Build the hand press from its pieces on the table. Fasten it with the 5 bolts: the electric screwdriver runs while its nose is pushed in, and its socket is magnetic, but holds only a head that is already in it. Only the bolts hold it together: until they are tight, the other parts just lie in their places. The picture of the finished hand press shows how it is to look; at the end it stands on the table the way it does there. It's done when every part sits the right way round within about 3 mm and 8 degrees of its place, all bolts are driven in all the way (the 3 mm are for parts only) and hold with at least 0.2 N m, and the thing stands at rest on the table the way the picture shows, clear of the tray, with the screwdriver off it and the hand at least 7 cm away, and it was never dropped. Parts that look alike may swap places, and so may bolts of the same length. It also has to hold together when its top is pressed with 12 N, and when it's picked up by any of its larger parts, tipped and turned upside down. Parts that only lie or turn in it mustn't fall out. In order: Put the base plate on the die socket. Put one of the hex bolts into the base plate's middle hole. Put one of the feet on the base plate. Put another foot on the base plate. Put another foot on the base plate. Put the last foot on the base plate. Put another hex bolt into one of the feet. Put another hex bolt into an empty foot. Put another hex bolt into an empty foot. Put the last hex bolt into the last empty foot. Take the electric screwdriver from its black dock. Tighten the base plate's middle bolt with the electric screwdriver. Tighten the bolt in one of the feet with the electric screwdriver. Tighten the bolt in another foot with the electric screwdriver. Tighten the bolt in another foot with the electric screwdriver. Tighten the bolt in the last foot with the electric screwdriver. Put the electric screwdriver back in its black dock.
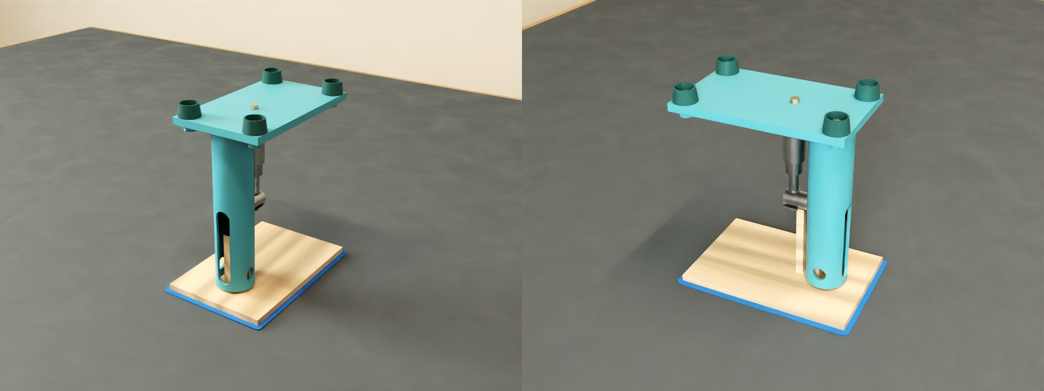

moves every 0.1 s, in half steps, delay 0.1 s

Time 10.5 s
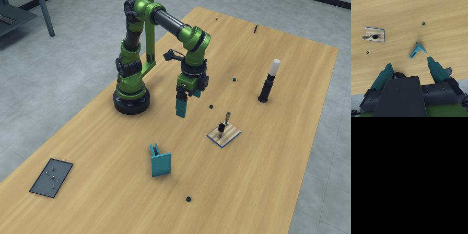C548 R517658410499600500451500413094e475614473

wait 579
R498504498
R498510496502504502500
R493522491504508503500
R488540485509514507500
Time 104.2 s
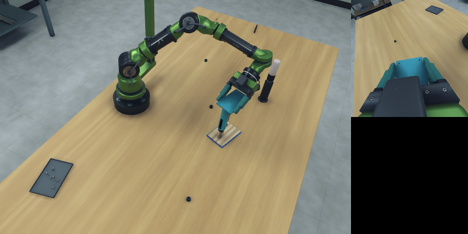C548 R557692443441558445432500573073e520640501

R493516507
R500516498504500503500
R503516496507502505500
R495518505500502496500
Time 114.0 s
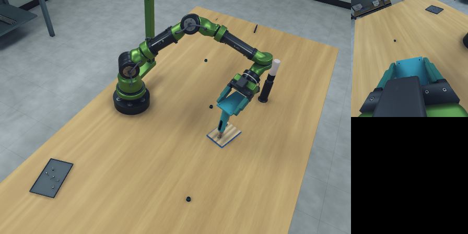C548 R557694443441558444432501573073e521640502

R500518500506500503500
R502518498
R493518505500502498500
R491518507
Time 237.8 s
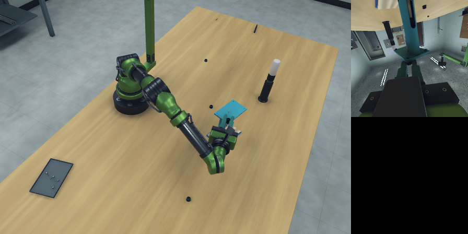C548 R561702438533501594406499533016e492663429

R500500500
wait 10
R500500500500500500515
R500500500500500500510
hold
hold
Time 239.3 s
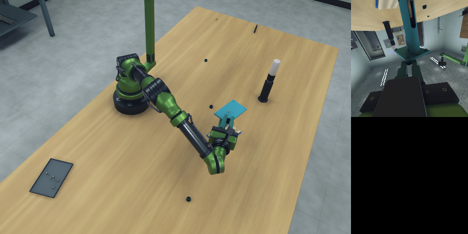C548 R561702438533501595406499533018e492663429

hold
hold
hold
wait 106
R500496500
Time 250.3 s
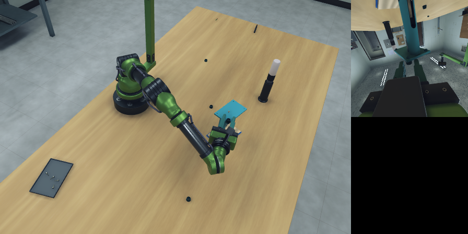C548 R561702438533501595406499533026e492663429

R500488500
R498478498498500500500
R493468495494500501500
R488472485488498501504
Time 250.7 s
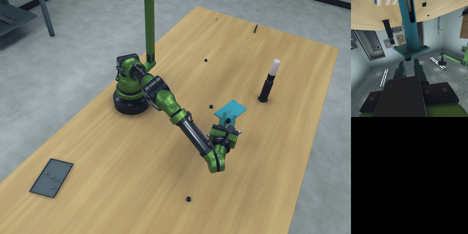C548 R560697438533503594406499533026e490659430

R481494472478496505500
R475516461470494506500
R472528455466494506500
R472532451466494504500
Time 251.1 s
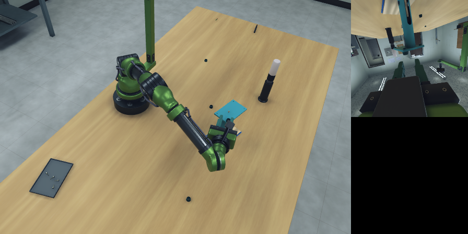C548 R555699430529523593404502529030e489658430

R472532449466494504500
R472532451465494506500
R470532451465492506500
R470530451465492506500
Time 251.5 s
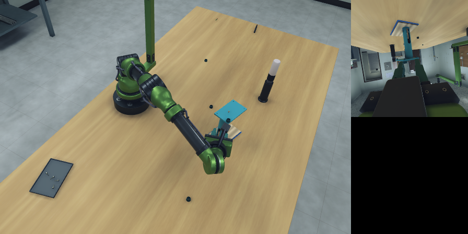C548 R549706419523547585403506523030e489659429

R470530449465494506500
R472528449465494506500
R472528449466494506500
R470530449466494506500
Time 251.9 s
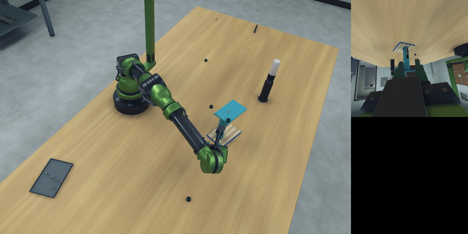C548 R543712408517569571402506517030e489658429

R469530447464494504500
R471530447464494504500
R471528447465494506500
R469528447465494506500
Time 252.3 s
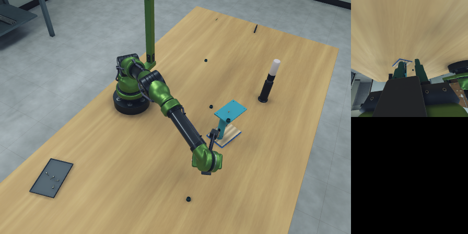C548 R536719396511585551401506510030e488655431

R470526449465494506500
R467526448465494506500
R467526446465494506500
R469526443465494506500
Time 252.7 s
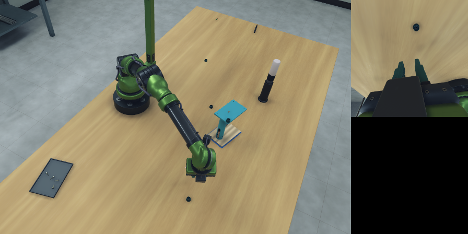C548 R529725385505596527400504504030e486650433

R469528443466494506500e484484504
R472530449468494504500
R477536458472496503500
R482536470480496502500
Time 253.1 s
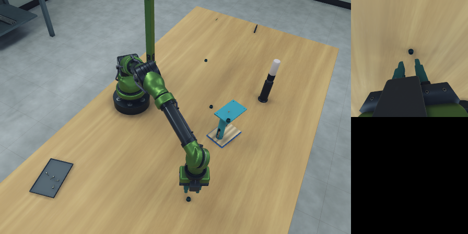C548 R523732374501600505400501499030e483648433

R490530485490498501500
R498522496
R500512502
hold
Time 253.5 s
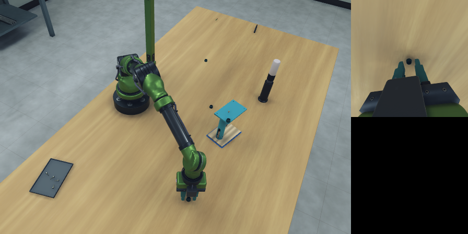C548 R522737372500600500400500498030e483648432

hold
hold
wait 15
R502504500
R502512500
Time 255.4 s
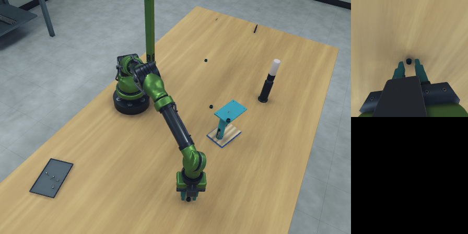C548 R522737372500600500400500498030e483649432

R502520500
R502522500
R504518500
hold
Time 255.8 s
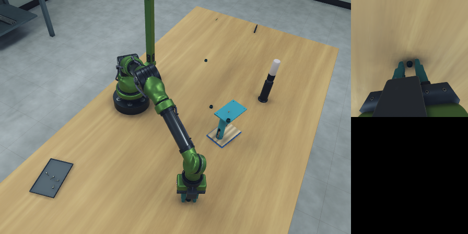C548 R523741372500600500400500498030e484651431

hold
hold
R498500498500500500497
hold
R500500500
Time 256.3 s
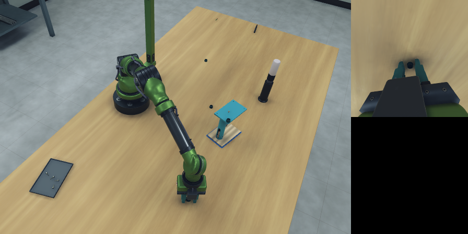C548 R522741372500600500400500498030e484651431

R500500500500500500508
R500500500500500500497
hold
hold
R500500500500500500496
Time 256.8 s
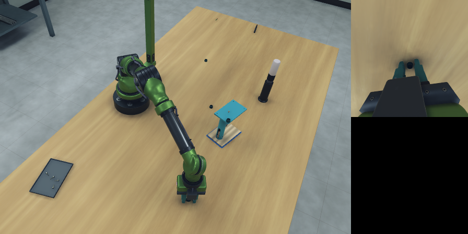C548 R522741372500600500400500498024e484651431

hold
R500500500500500500497
hold
R500500500500500500497
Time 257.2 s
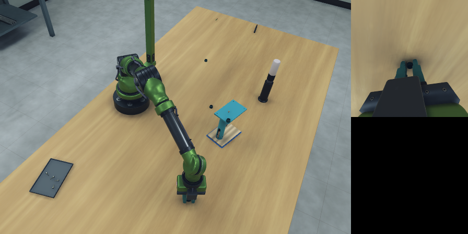C548 R522741372500600500400500498020e484651431

hold
R500500500500500500497
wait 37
R502496502
R502486502
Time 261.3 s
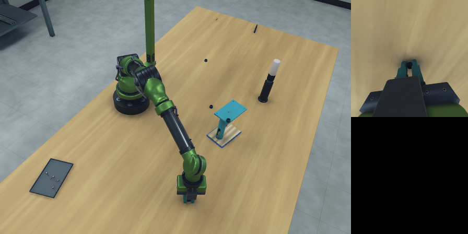C548 R523741372500600500400500498016e484651431

R505474505500498500500
R507458511500492500500
R515442520500486500500
R520432530500478500500
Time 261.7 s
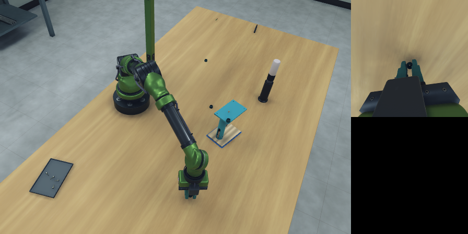C548 R524732374500600500400500493016e484646434

R525428539500472500500
R532424545500468500500
R536424550500464502500
R535428552500462502500
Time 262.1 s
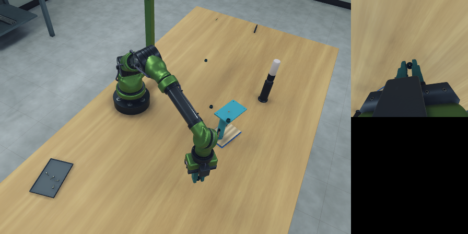C548 R531716384500600500405500470016e484636442

R535434552502462500500
R532442550502464500500
R533452552500464500500
R533460552500462500500
